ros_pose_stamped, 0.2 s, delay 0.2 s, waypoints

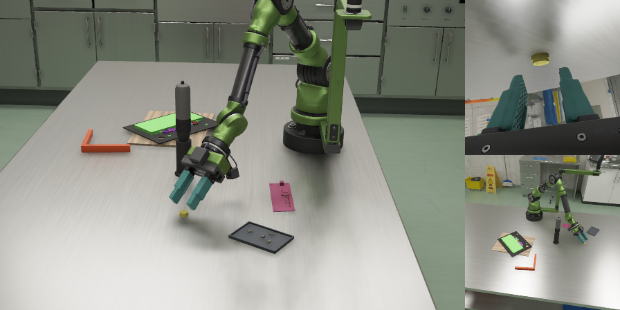R 316 459 37, 45 65 -62, -82 57 0, 40. Camera 156 1829 712, 4 -92 -38, -100 -4 1
pose: {position: {x: 0.3157, y: 0.4594, z: 0.0368}, orientation: {x: -0.418, y: 0.796, z: 0.201, w: 0.388}}
gripper: {position: 0.0398}

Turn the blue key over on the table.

pose: {position: {x: 0.3167, y: 0.4629, z: 0.0202}, orientation: {x: -0.415, y: 0.796, z: 0.207, w: 0.389}}
gripper: {position: 0.0338}
